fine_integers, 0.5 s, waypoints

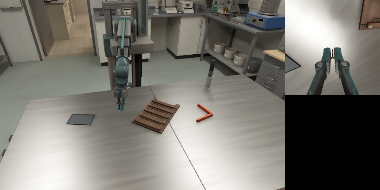R 715 -153 94, 9 -10 -99, 70 71 -1, 6. Base. Camera 1616 -243 773, -81 20 -55, 24 97 0
71512,-15291,9408,11404,27981,-925,647,0,0,0

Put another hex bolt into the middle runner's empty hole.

75444,5249,8844,9696,24324,-2942,536,-1,-4,-2
